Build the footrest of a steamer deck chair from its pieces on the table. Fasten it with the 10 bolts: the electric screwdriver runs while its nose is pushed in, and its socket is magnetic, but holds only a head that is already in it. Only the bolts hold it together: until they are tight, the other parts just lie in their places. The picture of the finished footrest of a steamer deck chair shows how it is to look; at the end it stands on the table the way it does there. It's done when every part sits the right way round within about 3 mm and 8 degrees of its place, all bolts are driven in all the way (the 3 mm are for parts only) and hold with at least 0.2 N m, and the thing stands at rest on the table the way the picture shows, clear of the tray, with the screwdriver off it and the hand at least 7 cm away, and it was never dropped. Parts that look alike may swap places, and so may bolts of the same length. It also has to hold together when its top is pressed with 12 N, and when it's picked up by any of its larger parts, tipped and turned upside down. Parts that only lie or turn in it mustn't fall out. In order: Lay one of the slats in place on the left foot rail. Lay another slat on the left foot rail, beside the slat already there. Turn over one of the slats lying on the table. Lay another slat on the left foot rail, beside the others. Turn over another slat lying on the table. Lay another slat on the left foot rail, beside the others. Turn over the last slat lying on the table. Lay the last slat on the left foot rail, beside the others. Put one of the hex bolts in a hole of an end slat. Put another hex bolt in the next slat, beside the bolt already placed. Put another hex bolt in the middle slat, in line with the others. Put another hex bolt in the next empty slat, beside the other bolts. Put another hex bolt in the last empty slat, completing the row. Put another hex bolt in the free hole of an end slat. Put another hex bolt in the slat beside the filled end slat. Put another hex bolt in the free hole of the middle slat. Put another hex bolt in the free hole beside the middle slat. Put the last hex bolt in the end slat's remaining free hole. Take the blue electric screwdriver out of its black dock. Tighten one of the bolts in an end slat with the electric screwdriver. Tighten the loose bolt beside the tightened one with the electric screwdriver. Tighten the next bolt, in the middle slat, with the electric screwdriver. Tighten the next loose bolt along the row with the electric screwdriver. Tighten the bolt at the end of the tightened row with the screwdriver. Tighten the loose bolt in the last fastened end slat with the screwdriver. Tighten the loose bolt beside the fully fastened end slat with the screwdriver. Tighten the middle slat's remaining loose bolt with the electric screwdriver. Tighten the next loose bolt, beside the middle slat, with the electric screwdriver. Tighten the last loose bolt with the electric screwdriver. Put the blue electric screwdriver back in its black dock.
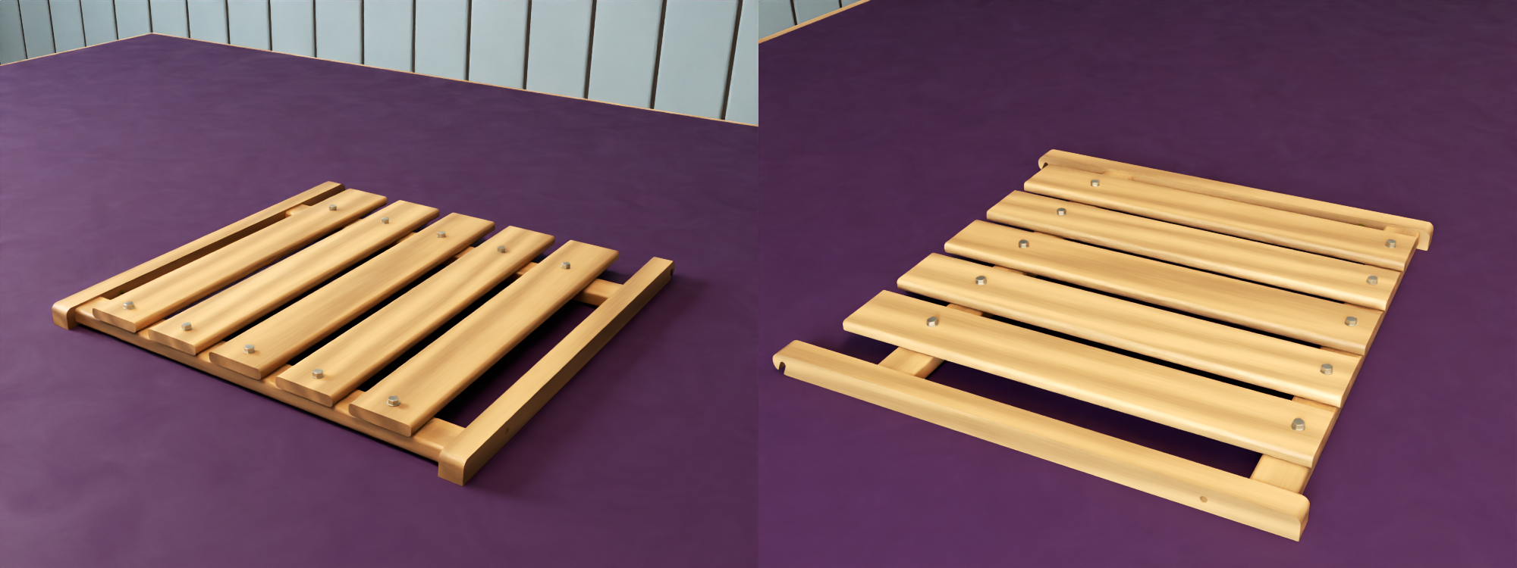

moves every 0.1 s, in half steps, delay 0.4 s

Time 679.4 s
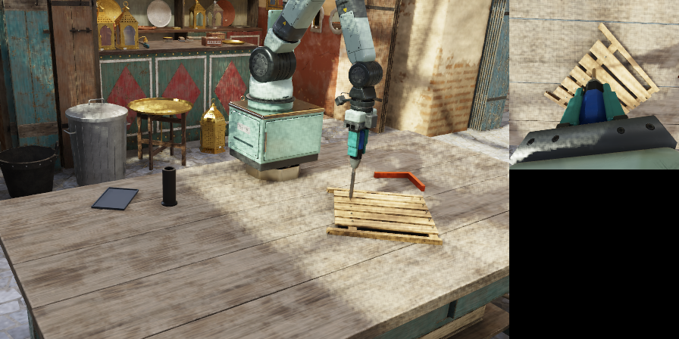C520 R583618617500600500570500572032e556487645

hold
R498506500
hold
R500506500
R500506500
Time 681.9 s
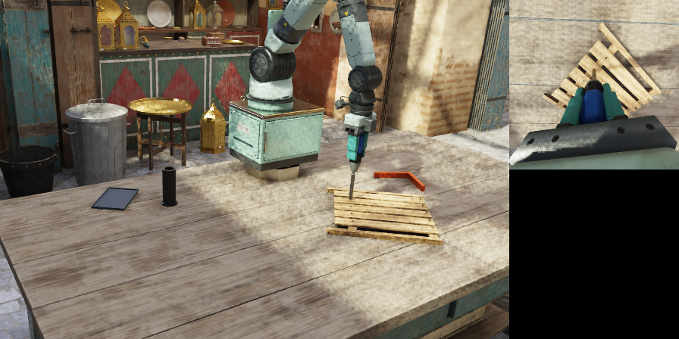C520 R583620617500600500570500572032e557489643

R498508500
hold
hold
hold
hold
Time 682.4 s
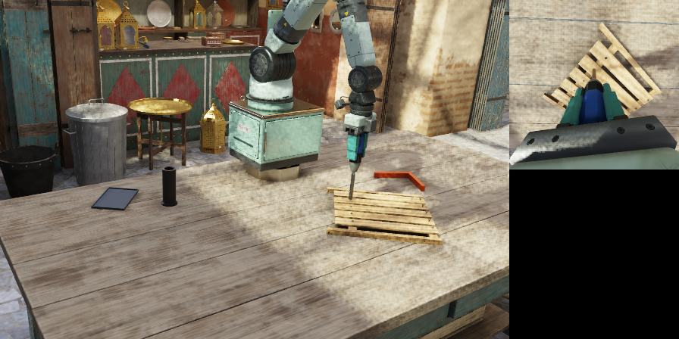C520 R583620617500600500570500572032e557489643

hold
R500508500
hold
hold
hold
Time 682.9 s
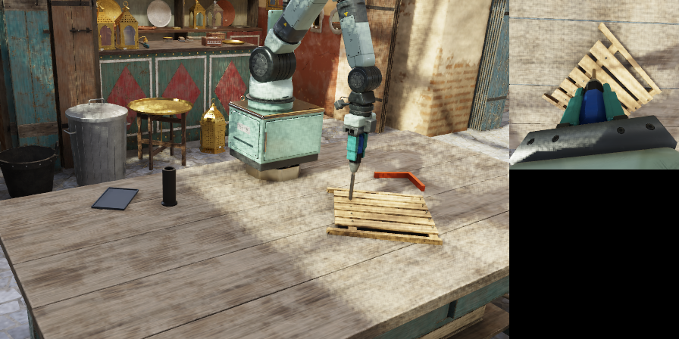C520 R583620617500600500570500572032e557489643

hold
hold
hold
hold
hold
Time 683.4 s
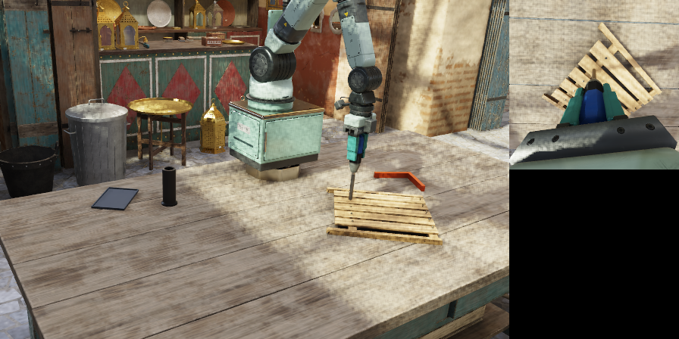C520 R583621617500600500570500572032e557489643

R500508500
hold
hold
hold
hold
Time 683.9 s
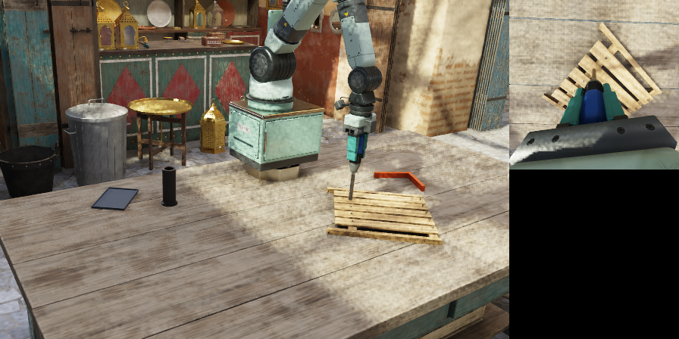C520 R583621617500600500570500572032e557489643

hold
hold
R498508500
hold
hold
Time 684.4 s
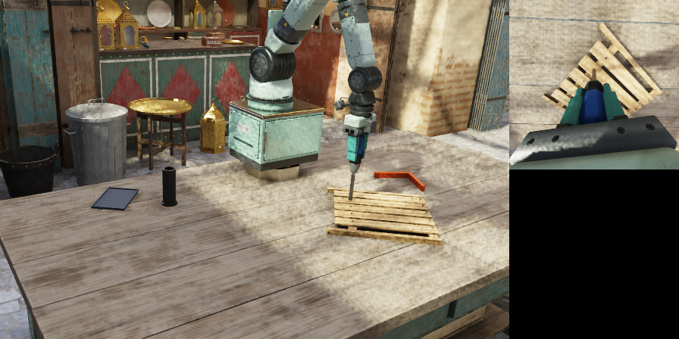C520 R583621617500600500570500572032e557489643

hold
hold
hold
hold
hold
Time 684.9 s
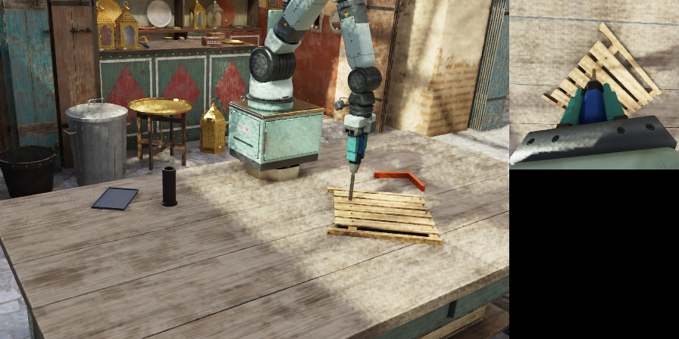C520 R583621617500600500569500572032e557489642

R500506502
R503500506495500503500
R508492513493500507500
R515496520488500514500
R521504527481500520500
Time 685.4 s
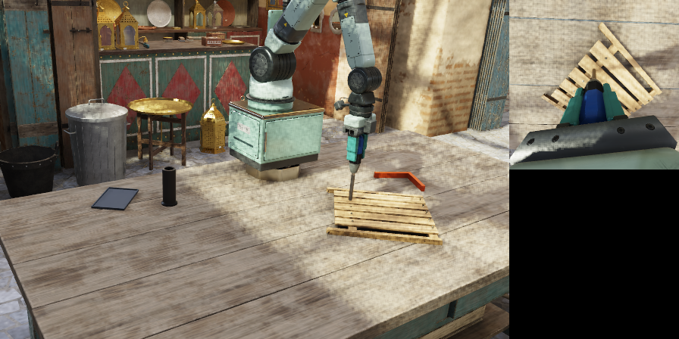C520 R583621617500600500570500572032e557489642

R526504530479500523500
R528506530479500523500
R526508528479500521500
R523506525481500518500
R518502519486500512500
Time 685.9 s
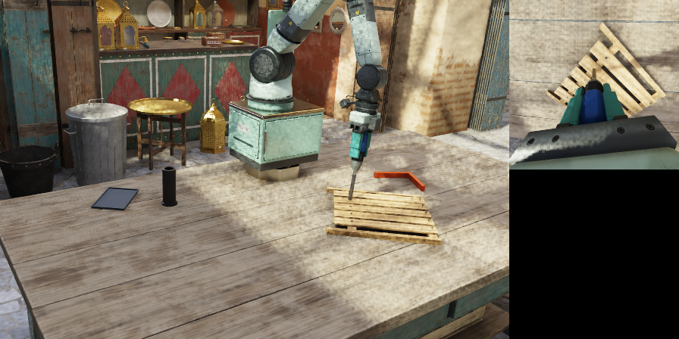C520 R586620620490599490569514571032e567489654

R511492510493500507500
R500480502503500496500
R490470499512500487500
R485470504521500481500
R486476512523500479500
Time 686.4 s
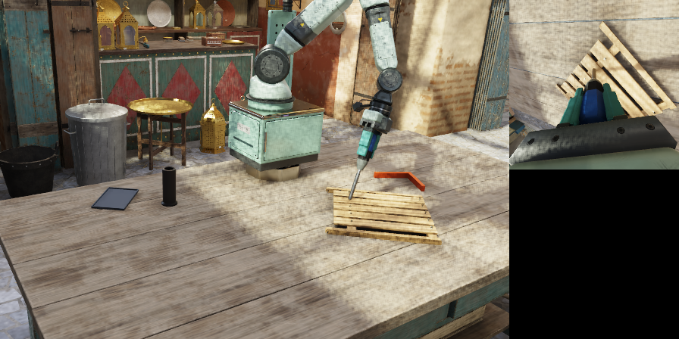C520 R592622627473592472564539566032e583496674

R485484510523500479500
R483490504523500479500
R486494498519500480500
R489496494514500484500
R491496495512500489500
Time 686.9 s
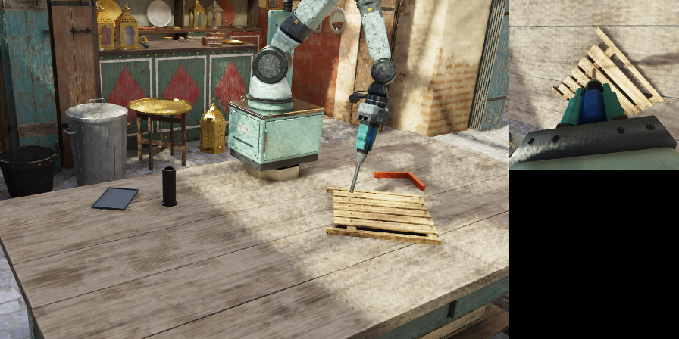C520 R590616628484597483568524570032e571488667

R494498497507500495500
hold
hold
hold
hold
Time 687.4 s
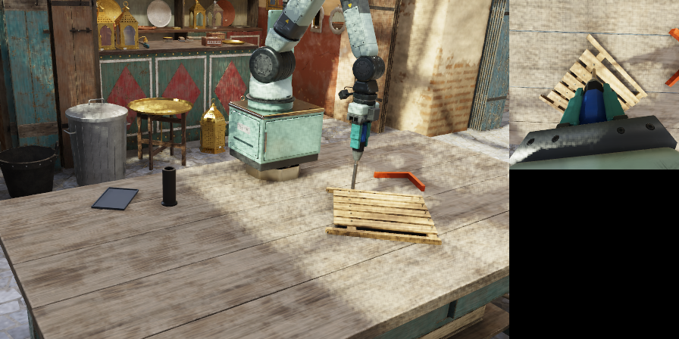C520 R587615628499600499570502572032e558484654

hold
hold
hold
hold
hold
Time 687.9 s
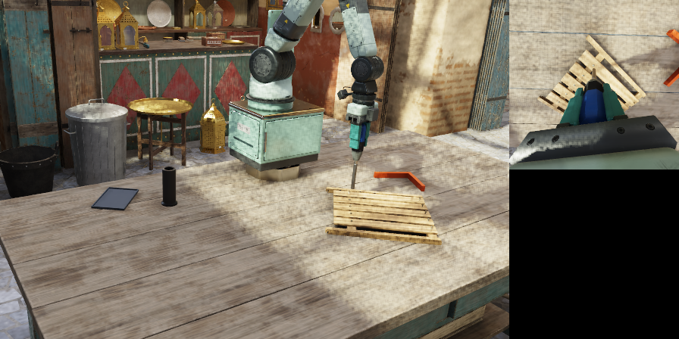C520 R586615628500600500570500572032e557484654

R498498500
R493504505
R486514512
R488516513
R493512507
R500508502
R500508500
R500508500
hold
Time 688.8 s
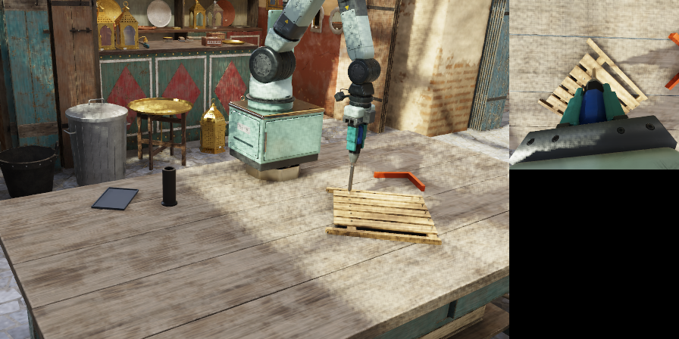C520 R584618629500600500570500572032e558485653

hold
R498506498500500500500
hold
R500506500
hold
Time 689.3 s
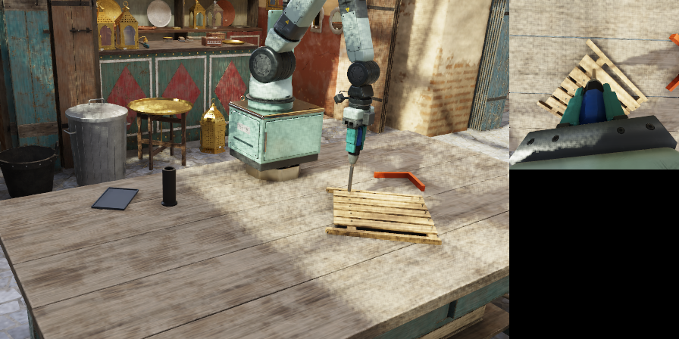C520 R584619630500600500570500572032e559486652

R498506500
R498508500
hold
hold
hold
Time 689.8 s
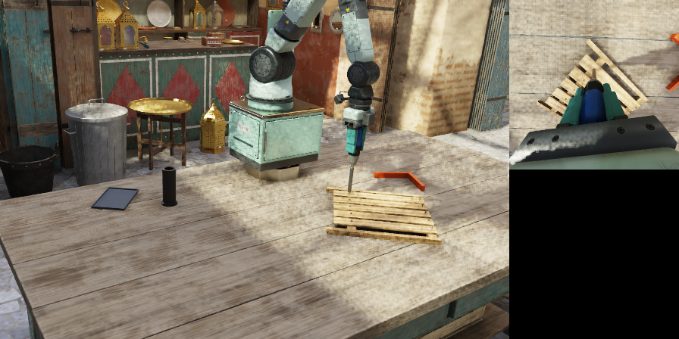C520 R584619630500600500570500572032e559486652

hold
R498508500
hold
hold
hold
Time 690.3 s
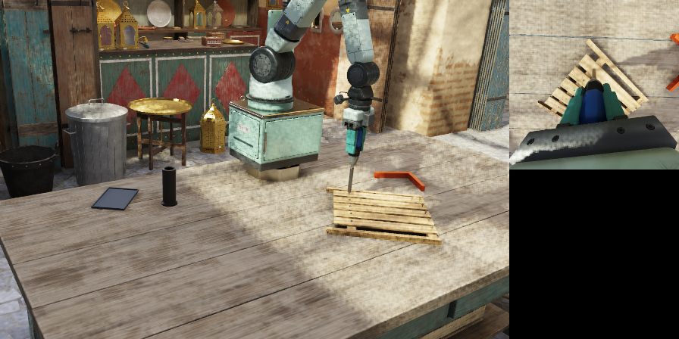C520 R584619630500600500570500572032e559486651

hold
R500506500
hold
R500508500
hold
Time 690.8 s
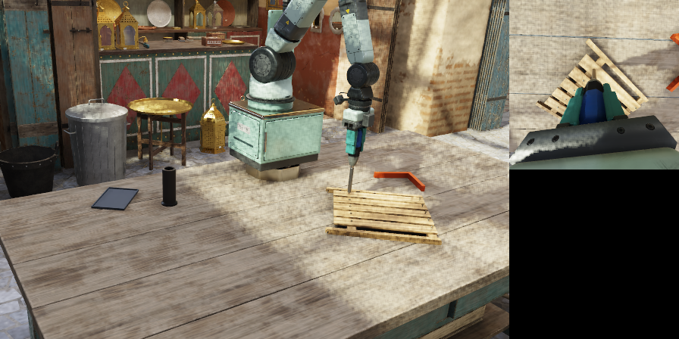C520 R584620630500600500570500572032e559486651

R498506500
hold
hold
hold
hold
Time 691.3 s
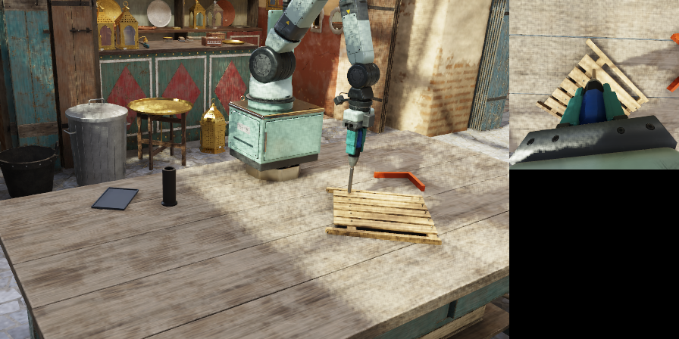C520 R584620630500600500570500572032e560487651

R500508500
hold
hold
R498506500
hold
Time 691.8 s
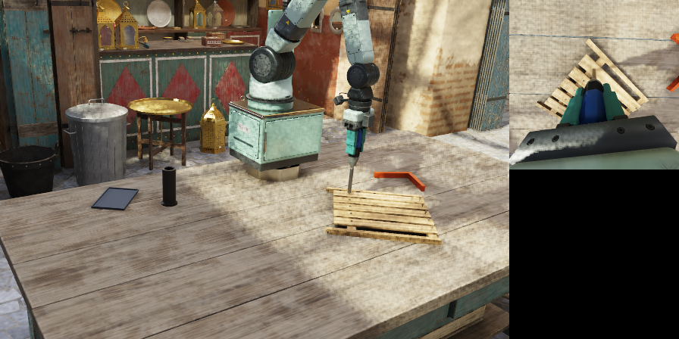C520 R584620630500600500570500572032e560487651

hold
hold
hold
R498508500
hold
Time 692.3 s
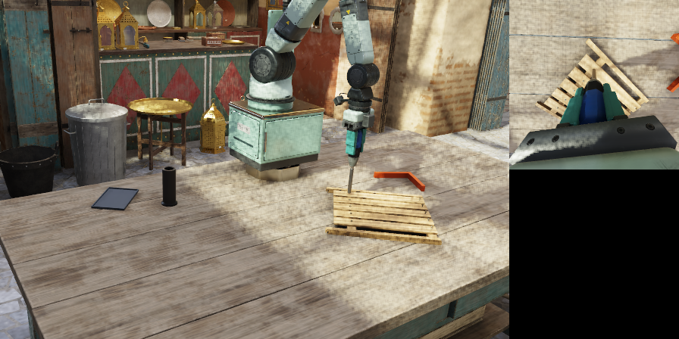C520 R584620630500600500570500572032e560487651

hold
hold
hold
hold
hold
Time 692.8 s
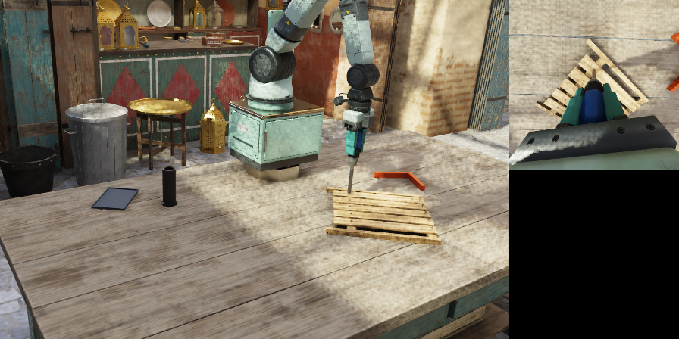C520 R584621630500600500570500572032e560487651

hold
hold
R500508500
hold
hold
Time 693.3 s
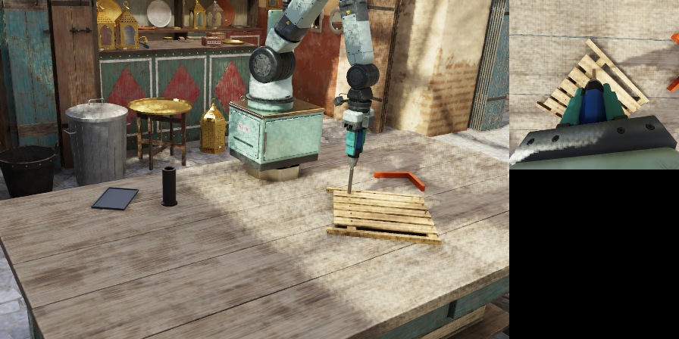C520 R584621630500600500570500572032e560487650

R498506500
hold
hold
hold
R500508502
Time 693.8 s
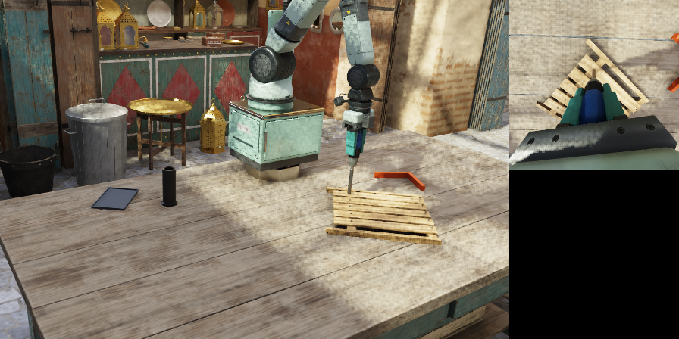C520 R584621630500600500570500572032e560487651

hold
hold
R498506500
hold
hold
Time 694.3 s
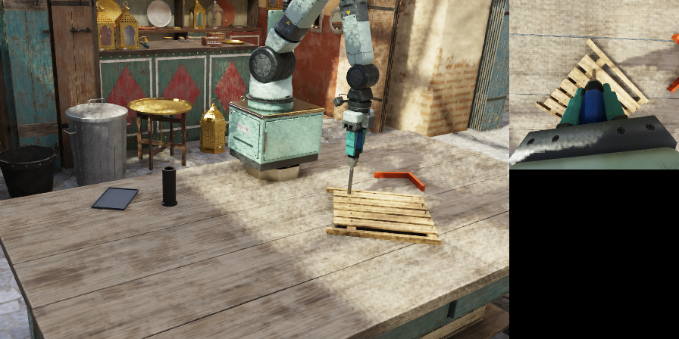C520 R584621630500600500569500572032e560487651

Re500506486
hold
R503500505497500504500
R509496511493500507500
R516498518486500514500
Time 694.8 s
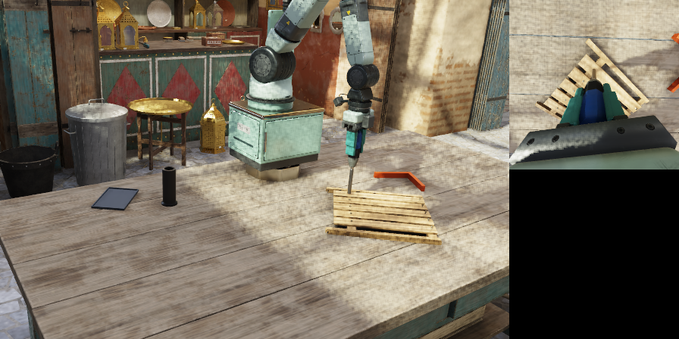C520 R584621630500600500570500572032e560487651

R521502525481500520500
R526506530479500523500
R526508530479500521500
R526510528479500521500
R523510525481500518500
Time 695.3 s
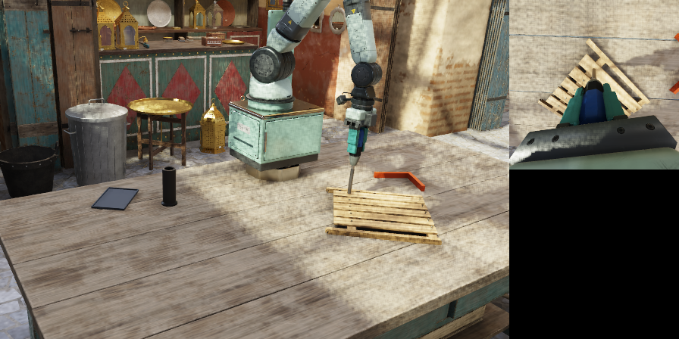C520 R586620631495600494569508572032e565487657

R518504519488500513500
R509494509495500505500
R503476496505500497500
R500464484512500487500
R514460474519500480500
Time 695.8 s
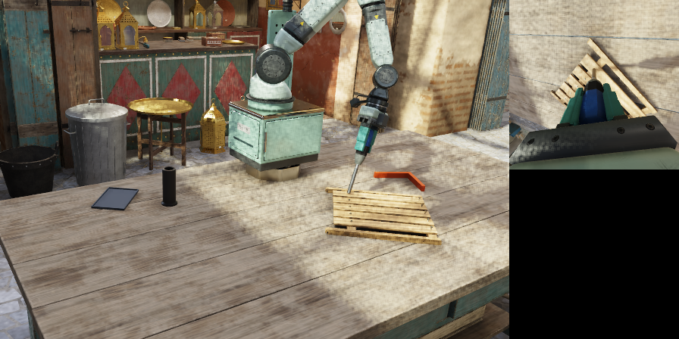C520 R593622638475593474565537567032e582495681

R533464464523500479500
R556474459523500479500
R572486457521500479500
R582492461519500480500
R590496464516500484500
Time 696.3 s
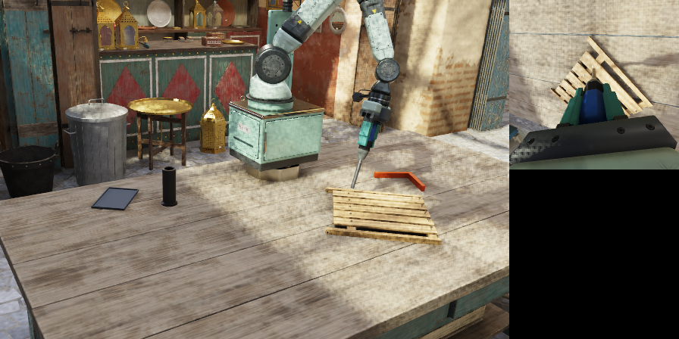C520 R595616636480596479566529569032e575490676

R593496470510500489500
R596498477505500493500
R591500484503500496500
R581502487
R564502491
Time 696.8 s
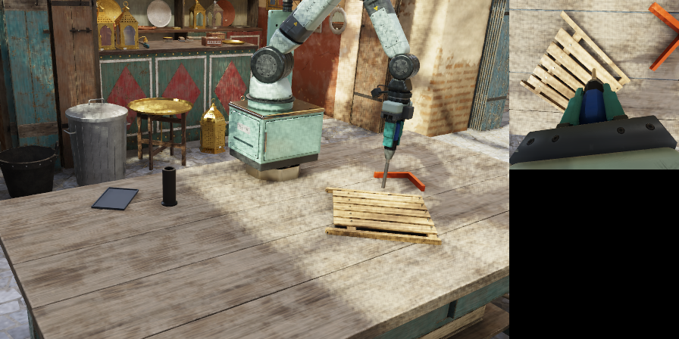C520 R613613626497600497569504572032e572491658

R545504492
R527506496
R514508498
R506506499
R502504498
